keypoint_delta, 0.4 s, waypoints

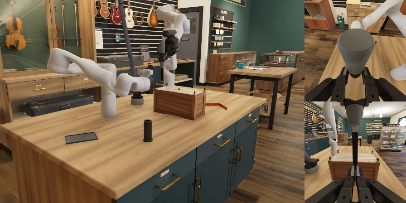R 43 225 1326, 56 11 82, 83 0 -56, 3. L 61 81 1356, -41 64 -65, -85 0 53, 30. Camera 464, 0 24 97, 100 -1 0

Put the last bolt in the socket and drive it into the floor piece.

R500499500496499503504499498 L500508499526501485475501517
